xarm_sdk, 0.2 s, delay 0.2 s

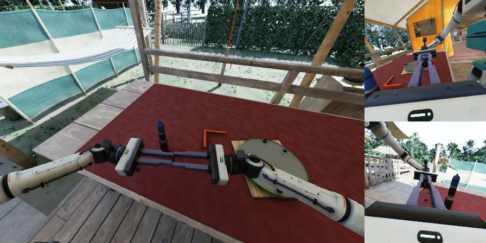R 369 48 191, -1 100 0, 100 1 1, 30. L 368 72 190, -1 -100 0, -100 1 -1, 19. Base. Camera 152 8 588, 72 7 -69, 9 -100 0
right.set_servo_cartesian([368.6, 48.2, 190.6, 80.8, -89.6, -170.5])
right.set_gripper_position(198)
left.set_servo_cartesian([368.1, 72.3, 190.4, -124.1, -89.6, -146.3])
left.set_gripper_position(127)
base.move(0.0, 0.0, 0.0)

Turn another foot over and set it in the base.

right.set_servo_cartesian([368.5, 50.2, 190.5, 80.2, -89.7, -169.8])
right.set_gripper_position(86)
left.set_servo_cartesian([367.2, 70.5, 190.6, -117.3, -89.6, -153.3])
left.set_gripper_position(87)
